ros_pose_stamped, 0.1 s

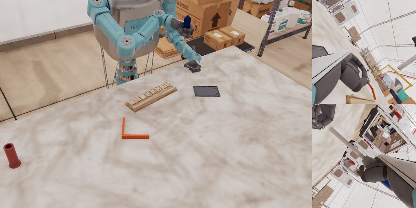R 499 89 345, 97 -26 -2, 26 97 1, 0, tips 37 63 103, 19 34 73, 5 33 72. L 484 112 126, 8 -97 22, -100 -8 -3, 0, tips 17 -40 106, 19 -53 107, 6 -44 69. Base. Camera 1548 -922 1060, -61 47 -64, 57 82 6
right_pose: {position: {x: 0.4985, y: 0.0887, z: 0.3453}, orientation: {x: 0.098, y: 0.708, z: -0.088, w: 0.693}}
right_gripper: {position: 0.0000}
right_thumb: {thumb_x: 0.0367, thumb_y: 0.0631, thumb_z: 0.1028}
right_index: {index_x: 0.0194, index_y: 0.0341, index_z: 0.0725}
right_middle: {middle_x: 0.0055, middle_y: 0.0329, middle_z: 0.0717}
left_pose: {position: {x: 0.4845, y: 0.1121, z: 0.1260}, orientation: {x: 0.450, y: -0.431, z: 0.583, w: 0.522}}
left_gripper: {position: 0.0000}
left_thumb: {thumb_x: 0.0171, thumb_y: -0.0402, thumb_z: 0.1059}
left_index: {index_x: 0.0190, index_y: -0.0531, index_z: 0.1075}
left_middle: {middle_x: 0.0064, middle_y: -0.0436, middle_z: 0.0694}
base: {forward: 0.0000, left: 0.0000, turn_left: 0.000}

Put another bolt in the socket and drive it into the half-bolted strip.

right_pose: {position: {x: 0.4983, y: 0.0932, z: 0.3466}, orientation: {x: 0.097, y: 0.710, z: -0.085, w: 0.692}}
right_thumb: {thumb_x: 0.0345, thumb_y: 0.0656, thumb_z: 0.1020}
right_index: {index_x: 0.0215, index_y: 0.0463, index_z: 0.0548}
right_middle: {middle_x: 0.0053, middle_y: 0.0439, middle_z: 0.0569}
left_pose: {position: {x: 0.4839, y: 0.1096, z: 0.1255}, orientation: {x: 0.451, y: -0.421, z: 0.586, w: 0.526}}
left_thumb: {thumb_x: 0.0169, thumb_y: -0.0412, thumb_z: 0.1061}
left_index: {index_x: 0.0190, index_y: -0.0518, index_z: 0.1067}
left_middle: {middle_x: 0.0063, middle_y: -0.0438, middle_z: 0.0691}
